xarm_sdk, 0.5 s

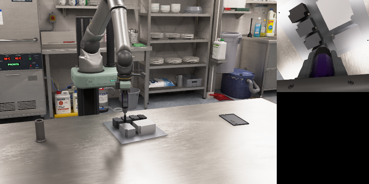R 495 86 145, -7 4 -100, 96 -25 -8, 31. Base. Camera 1755 -285 595, -90 31 -29, 32 95 2
arm.set_servo_cartesian([495.4, 85.8, 145.1, -175.6, -1.1, 75.2])
arm.set_gripper_position(237)
base.move(0.0, 0.0, 0.0)

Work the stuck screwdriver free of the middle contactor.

arm.set_servo_cartesian([496.8, 85.5, 145.4, -173.5, -1.0, 75.1])
arm.set_gripper_position(8)
base.move(0.0, 0.1, 0.0)
